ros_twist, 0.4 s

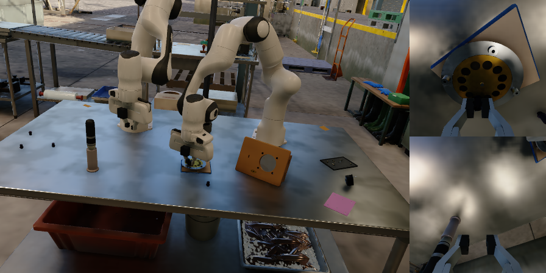R 480 -270 950, 0 0 -100, 50 86 0, 24. L 438 -29 797, 0 0 -100, 47 88 0, 10. Camera 1668 50 1460, -91 -2 -40, -6 99 9

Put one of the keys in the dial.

right_twist: {linear: {x: 0.000, y: 0.000, z: 0.000}, angular: {x: 0.00, y: 0.00, z: 0.00}}
right_gripper: {position: 0.024}
left_twist: {linear: {x: -0.001, y: 0.000, z: -0.006}, angular: {x: 0.00, y: -0.03, z: 0.11}}
left_gripper: {position: 0.000}
